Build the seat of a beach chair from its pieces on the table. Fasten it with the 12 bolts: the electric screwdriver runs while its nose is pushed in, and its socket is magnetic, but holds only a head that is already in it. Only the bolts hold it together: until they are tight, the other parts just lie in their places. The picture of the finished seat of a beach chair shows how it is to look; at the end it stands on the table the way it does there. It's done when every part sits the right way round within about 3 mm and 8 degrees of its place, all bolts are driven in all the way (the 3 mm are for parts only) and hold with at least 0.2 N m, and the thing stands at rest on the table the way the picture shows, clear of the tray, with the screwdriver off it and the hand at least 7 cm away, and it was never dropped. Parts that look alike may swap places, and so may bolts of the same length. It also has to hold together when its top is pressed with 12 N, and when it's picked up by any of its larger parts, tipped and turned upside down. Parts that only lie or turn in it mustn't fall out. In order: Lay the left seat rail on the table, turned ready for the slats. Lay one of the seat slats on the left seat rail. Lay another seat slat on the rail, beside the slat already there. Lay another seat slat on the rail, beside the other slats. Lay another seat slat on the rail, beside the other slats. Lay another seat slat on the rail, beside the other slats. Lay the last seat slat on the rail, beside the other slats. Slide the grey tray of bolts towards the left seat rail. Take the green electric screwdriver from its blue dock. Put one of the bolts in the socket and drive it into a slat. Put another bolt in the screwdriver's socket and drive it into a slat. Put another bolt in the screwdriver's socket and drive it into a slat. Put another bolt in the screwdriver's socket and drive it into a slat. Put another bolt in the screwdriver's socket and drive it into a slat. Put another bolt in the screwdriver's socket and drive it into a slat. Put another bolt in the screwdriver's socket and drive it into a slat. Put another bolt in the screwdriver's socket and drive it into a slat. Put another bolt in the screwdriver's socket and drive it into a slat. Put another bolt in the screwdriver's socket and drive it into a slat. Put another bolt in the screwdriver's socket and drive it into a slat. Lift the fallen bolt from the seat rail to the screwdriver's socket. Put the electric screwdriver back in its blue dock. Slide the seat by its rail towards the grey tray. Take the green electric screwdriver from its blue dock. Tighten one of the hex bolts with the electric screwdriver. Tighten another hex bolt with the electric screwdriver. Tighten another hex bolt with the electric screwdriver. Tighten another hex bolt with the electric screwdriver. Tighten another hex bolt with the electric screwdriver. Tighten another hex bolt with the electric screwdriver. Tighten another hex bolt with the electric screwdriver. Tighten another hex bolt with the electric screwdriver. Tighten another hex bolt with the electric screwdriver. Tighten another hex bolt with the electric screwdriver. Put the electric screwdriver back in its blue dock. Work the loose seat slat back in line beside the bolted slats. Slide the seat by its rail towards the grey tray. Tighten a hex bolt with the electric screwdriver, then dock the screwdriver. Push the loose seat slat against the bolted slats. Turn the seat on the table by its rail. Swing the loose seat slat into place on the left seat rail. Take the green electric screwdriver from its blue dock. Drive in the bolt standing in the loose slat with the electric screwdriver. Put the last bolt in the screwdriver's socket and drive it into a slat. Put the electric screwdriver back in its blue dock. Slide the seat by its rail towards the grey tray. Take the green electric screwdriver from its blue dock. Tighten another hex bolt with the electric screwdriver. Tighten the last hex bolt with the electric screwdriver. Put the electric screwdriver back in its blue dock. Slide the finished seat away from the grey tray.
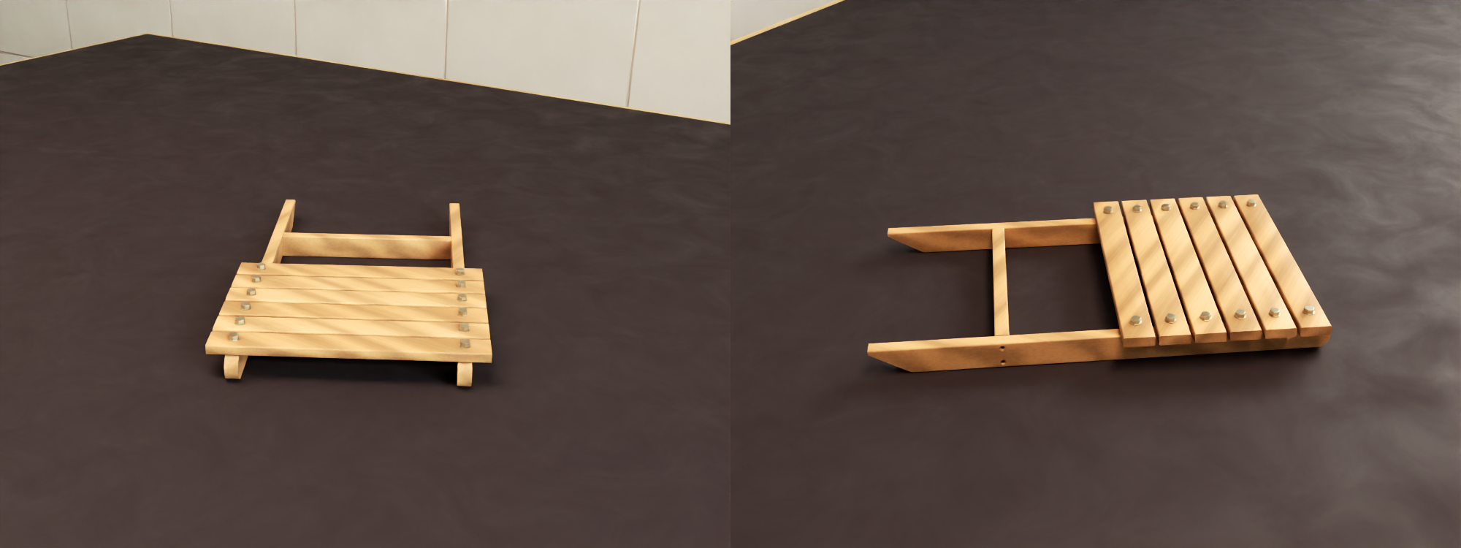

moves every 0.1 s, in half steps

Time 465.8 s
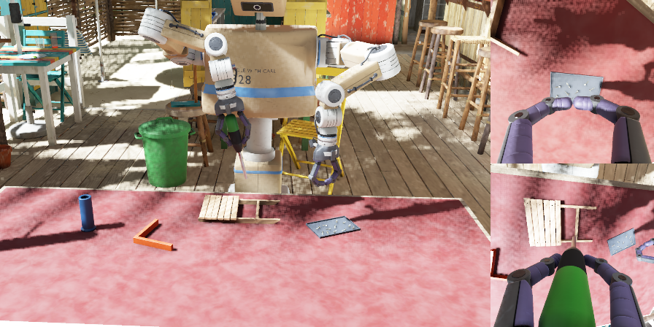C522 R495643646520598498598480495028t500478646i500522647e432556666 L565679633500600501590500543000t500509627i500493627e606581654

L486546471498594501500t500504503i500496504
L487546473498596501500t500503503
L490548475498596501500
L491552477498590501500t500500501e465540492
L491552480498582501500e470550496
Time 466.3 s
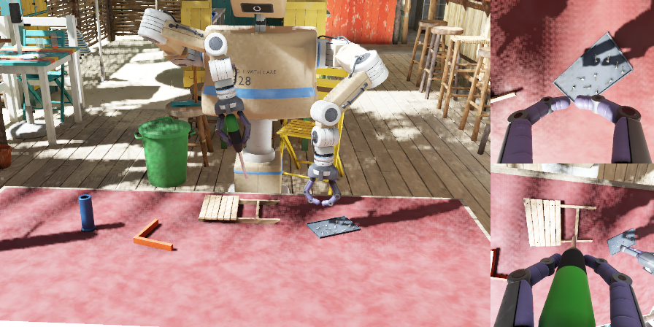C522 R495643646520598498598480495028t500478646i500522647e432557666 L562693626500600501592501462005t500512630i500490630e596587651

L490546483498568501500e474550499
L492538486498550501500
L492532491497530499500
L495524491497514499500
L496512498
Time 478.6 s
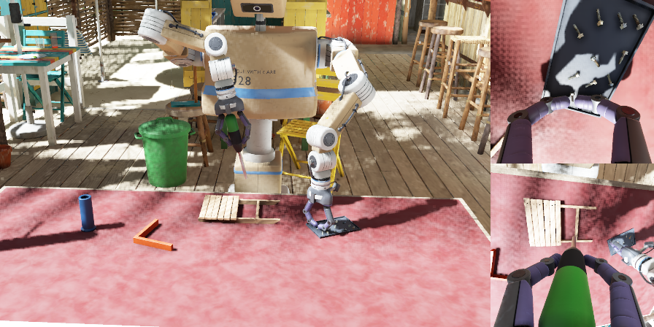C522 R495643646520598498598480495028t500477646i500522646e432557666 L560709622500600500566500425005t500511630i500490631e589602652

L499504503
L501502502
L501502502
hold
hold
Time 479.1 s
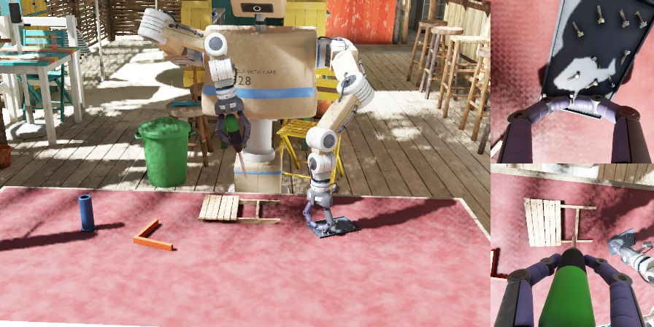C522 R495643646520598498598480495028t500477646i500522646e432557666 L560710622500600500566500425005t500511630i500490630e588603652

hold
L500500504
hold
Lt500495500i500505500
hold
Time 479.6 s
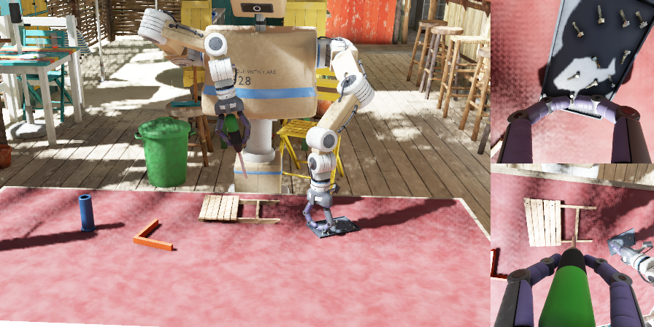C522 R495643646520598498598480495028t500477646i500522646e432557666 L560711622500600500566500425003t500510630i500490630e588603652

hold
Lt500500499i500501499
Lt500499498i500504497
Lt500498498i500505497
L501498502
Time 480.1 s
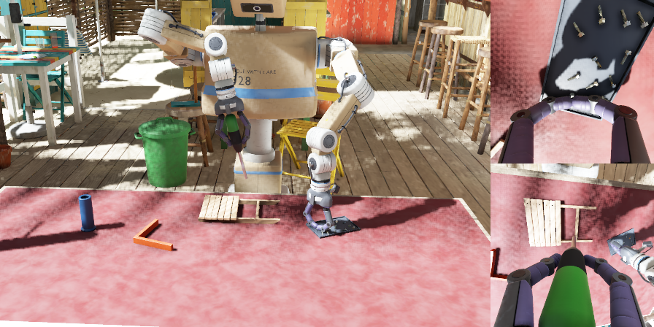C522 R495644646520598498598480495028t500477646i500522646e432557666 L560711622500600500566500425000t500507629i500493629e588603652

Lt500497499
Li500506498
Lt500496498i500507497e502514503
hold
Lt500495497i500508495
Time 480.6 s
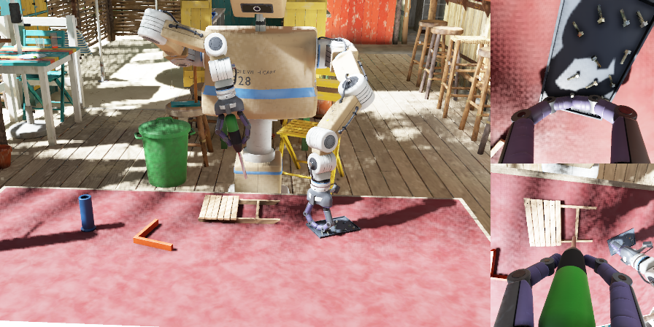C522 R495644646520598498598480495028t500477646i500522646e432557666 L560711622500600500566500425000t500507629i500493630e589604653

Lt500494497i500509495
hold
Lt500493496i500510494
Li500511493
L500492504i500512493
L499472505t500492495i500513492
L494452506499494503500t500492495
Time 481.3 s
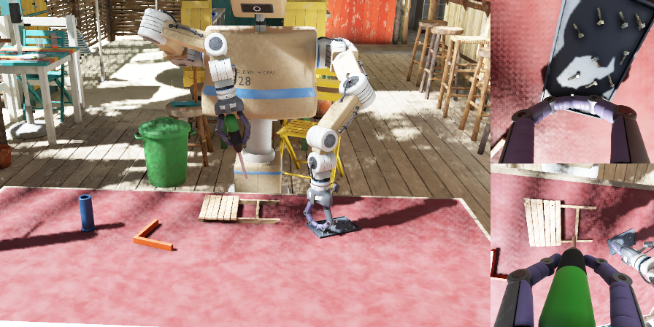C522 R495644646520598498598480495028t500477646i500522646e432557666 L560709622500600500566500425000t500507629i500494630e590603652

L486444508500480512500t500491494i500514491
L479444512503464521500i500514490
L469444518509446532500i500515490
L460440523516428539500t500490493i500516489
L453446527524420546500
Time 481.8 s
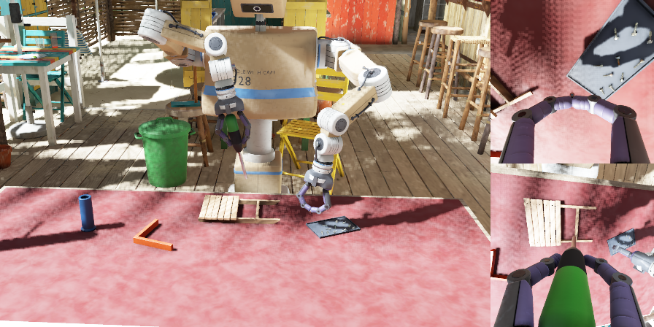C522 R495643646520598498598480495028t500477646i500522646e432557666 L553694625479598501588520456000t500507629i500494630e605598654

L448452530533416548500
L446462534541416550500e561538534
L444474535548418551500
L442484536557422550500
L444490535561430550500
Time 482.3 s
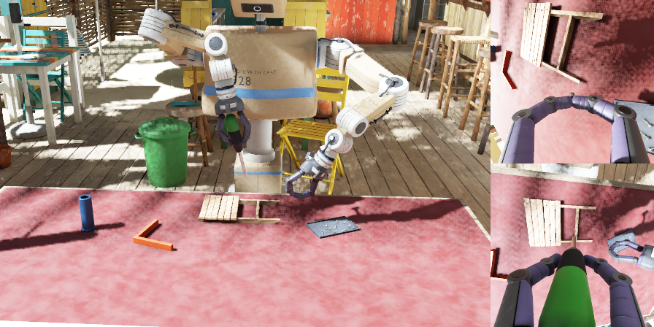C522 R495643646520598498598480495028t500477646i500522646e432557666 L538685633438579503574557536000t500507629i500494630e621609664

L442496536567436549500
L440498537572442548500
L434500538576448548500
L431502537577456545500
L430502536571466540500
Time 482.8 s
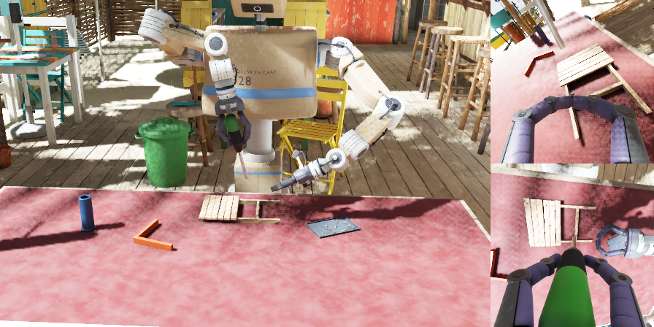C522 R495643646520598498598480495028t500477646i500522646e432557666 L521684641410543505520530593000t500507629i500494630e621629675

L432504530558476533500
L440506521539486524500
L450506513521492513500
L457506509510496506500
L469506506
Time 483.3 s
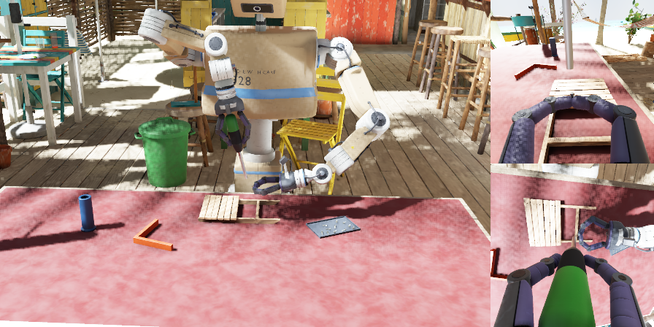C522 R495643646520598498598480495028t500477646i500522646e432557666 L507685645403524505505501600000t500507629i500494630e610640679

L484504505
hold
hold
L499496503
hold
Li500516488
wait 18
R499498503
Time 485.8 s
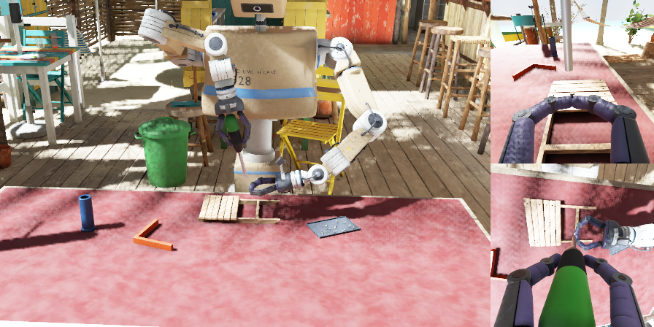C522 R495644646520598498598480495028t500477646i500522646e432557666 L504686646403524504505500600000t500507629i500494630e608640679

R505510504
R511524507
R510528506
R506522503
R502510503
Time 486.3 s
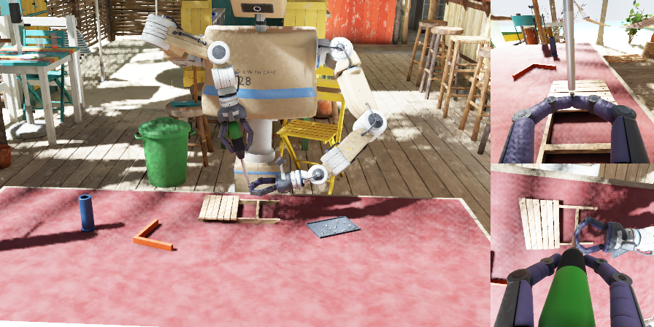C522 R497650647520598499598480495028t500477646i500522646e435561664 L504686646403524504505500600000t500507629i500494630e608640679

R500500504t500526489 L499496503t500491494
hold
hold
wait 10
R498498501
R498502501
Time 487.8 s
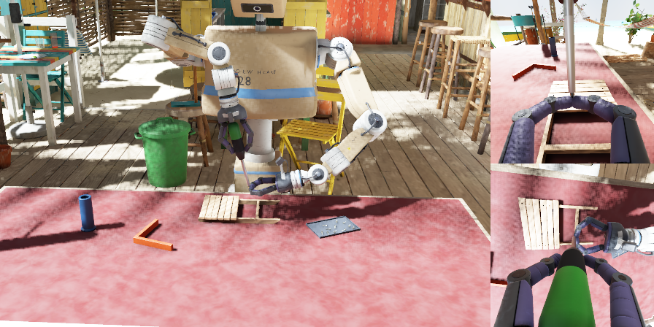C522 R497650647520598498598480495028t500477646i500522646e435561664 L504686646403524504505500600000t500507629i500494630e608640679

R499502503
R500502504
R502502503
hold
R501502502
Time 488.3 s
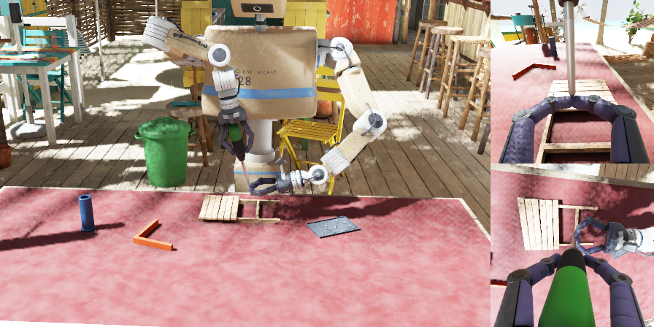C522 R497651647520598498598480495028t500477646i500522646e435562663 L505687646403524504504500600000t500507629i500494630e608640679

hold
R499504503
R499504503
R502506503
R501504502
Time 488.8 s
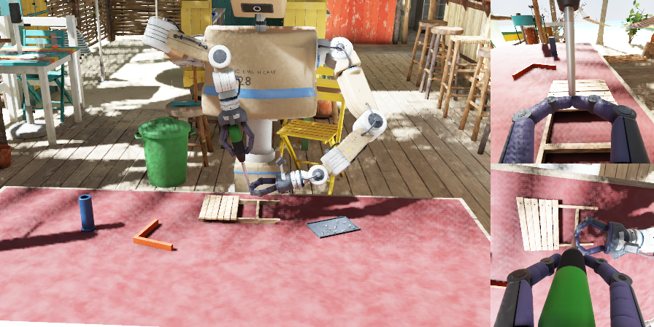C522 R497652647520598498598480495028t500477646i500522646e435563663 L505687646403524504504500600000t500507629i500494630e608640679

Ri500459476
R499502503
R499502503
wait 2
R499498503
R498494504
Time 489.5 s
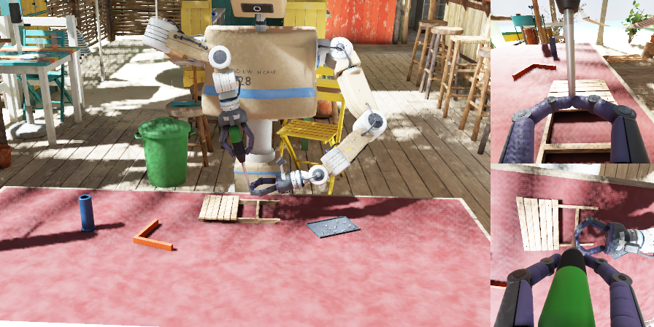C522 R497653647520598499598480495028t500477646i500522646e435563663 L505687646403524504505500600000t500507629i500494630e608640679

R498494504
R498496504
hold
hold
hold
hold
hold
hold
hold
hold
hold
hold
hold
hold
Li500517487
hold
R499496503
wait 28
Lt500495497i500510493
R498494501 Lt500499500i500501500
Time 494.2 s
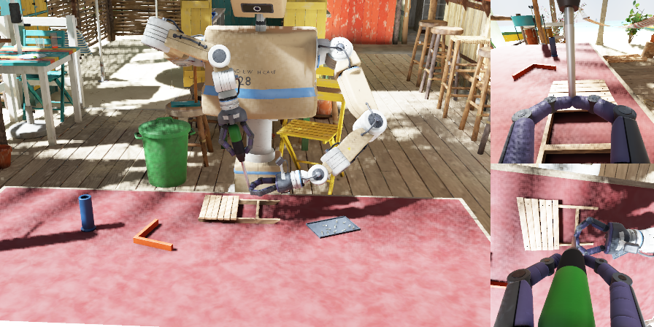C522 R497652647520598498598480495028t500477646i500522646e435562663 L504686646403524504505500600000t500507630i500494630e608640679

R498492501 Lt500502500i500498500
R498492504 Lt500504500i500496500
R490490506 Lt500508501i500492500
R474486511499500503500 Lt500506500
R454488524500500507500 L507498500
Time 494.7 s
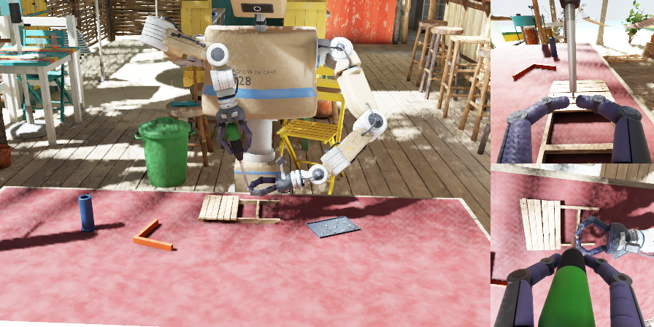C522 R495651648519598498598481495028t500477646i500522646e433561664 L504686646403524504505500600009t500514630i500488631e608640679

R439496542500500512500e470482513 L523494500501500497500i500498500e517484493
R431506556502500515500 L537500504500500493500
R429510562502500520500 L541516511498500489500
R431514561502500520500 L535534517498500489500
R435518559502500520500 L522540517499500491500
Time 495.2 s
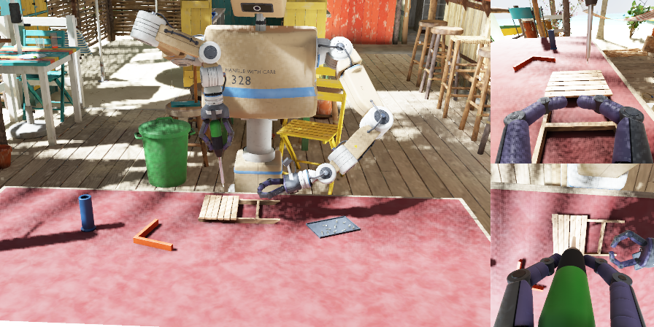C522 R478653660506600499600494495028t500477646i500522646e426558667 L513690647405530504504500600012t500515630i500486631e614638680

R443524549503500517500e496504500 L509538516500500493500
R458532538503500512500 L503530512499500494500
R475532524501500509500 L501520509500500496500
R491530512501500506500 L500508504
R499520505
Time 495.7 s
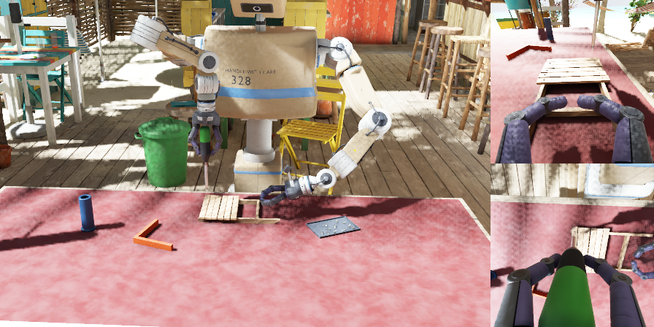C522 R468662668496600500600504495028t500477646i500522646e427562665 L514697650406534504504500600012t500515630i500486631e613640681

R500508504
hold
hold
hold
hold
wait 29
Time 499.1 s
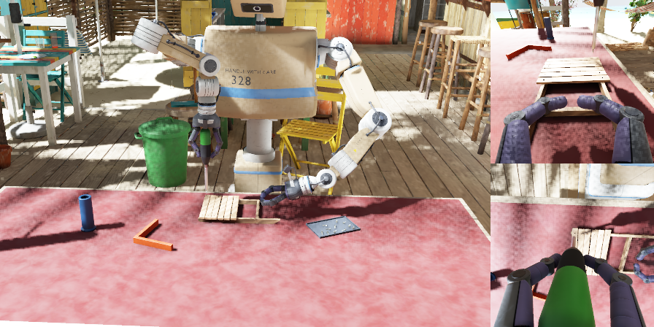C522 R468663669496600500600504495028t500477646i500522646e427564664 L514697650406534504504500600012t500515630i500486631e613640681

R501502506
R503508512
R503512512
R502510508
R500506504
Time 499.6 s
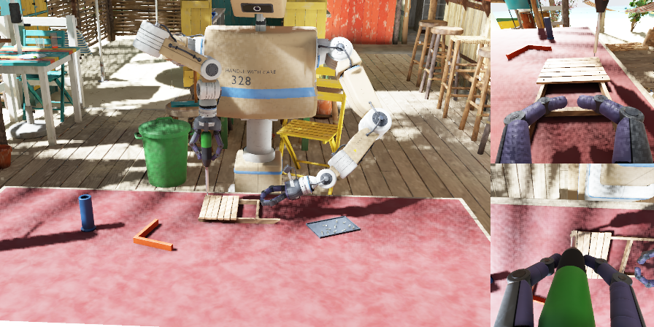C522 R469666670496600500600504495028t500477646i500522646e429566663 L514697650406534504504500600012t500515630i500486631e613640681

R499502503
R499498503
hold
hold
hold
hold
Rt500527489
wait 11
R499498503
hold
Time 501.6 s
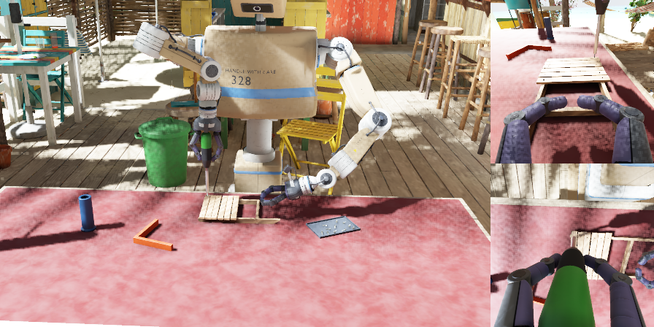C522 R469667670496600500600504495028t500477646i500522646e429567663 L514697650406534504504500600012t500515630i500486631e613640681

R499500503
hold
R501500502
hold
R499498503
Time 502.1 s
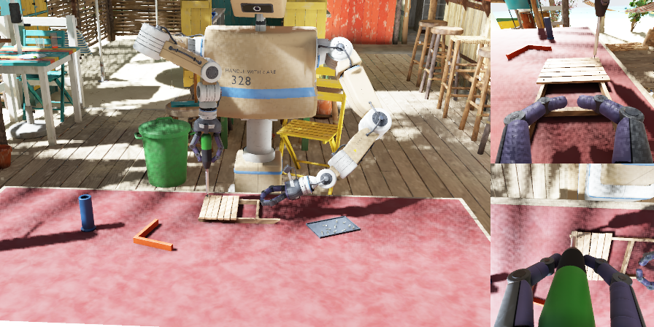C522 R469668670496600500600504495028t500477646i500522646e429568663 L514697650406534504504500600012t500515630i500486631e613640681

R499498503
hold
hold
R499496503
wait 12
R498496501
R497498499
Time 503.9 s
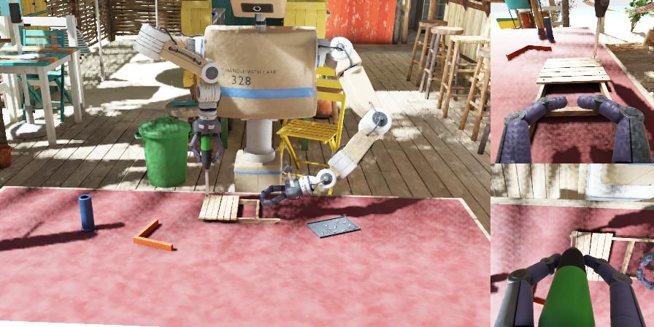C522 R468668670496600500600504495028t500477646i500522646e429568663 L514697650406534504504500600012t500515630i500486631e613640681

hold
R500500500
R501500502
R501500502
R499500503
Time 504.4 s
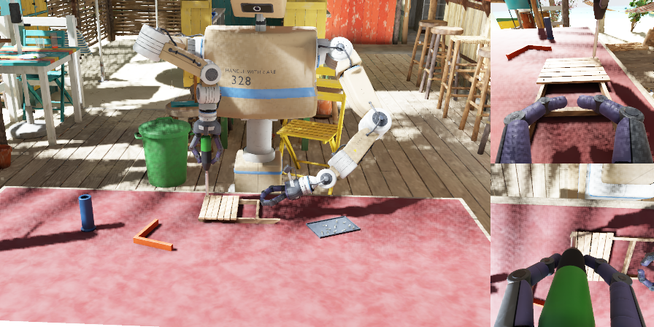C522 R468669670496600500600504495028t500477646i500522646e429569662 L514697650406534504504500600012t500515630i500486631e613640681

R499500503
R499500503
Ri500460477
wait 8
Rt500527488
hold
hold
hold
hold
hold
R501502502
R501504502
hold
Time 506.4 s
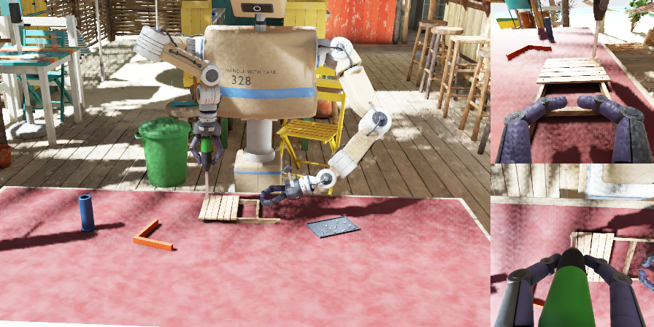C522 R469670670495600500600505495028t500477646i500522646e429569662 L514697650406534504504500600012t500515630i500486631e613640681

R499502503
hold
R499502503
hold
hold
